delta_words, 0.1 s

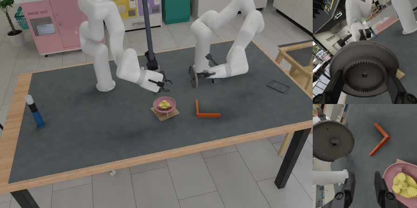R 5 893 1167, 83 53 18, -37 76 -54, 36. L 172 870 1208, -98 4 -21, -15 56 81, 75. Camera 1082, -4 66 75, 100 6 0

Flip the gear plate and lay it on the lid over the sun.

R right 2 up 7 near 1 tipaway 6 cw 2 tipright 7 L left 31 up 4 near 6 tipnear 1 tipleft 2 close 9
